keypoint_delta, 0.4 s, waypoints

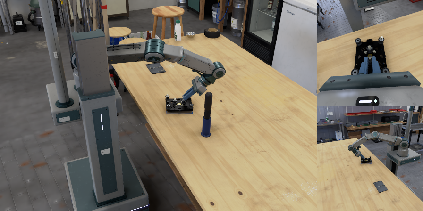R 132 933 1547, -72 69 -4, -7 -1 100, 11. Base. Camera 1006, -1 54 84, 100 1 0

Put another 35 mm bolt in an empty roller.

R500502500500499510501500489 B500500500
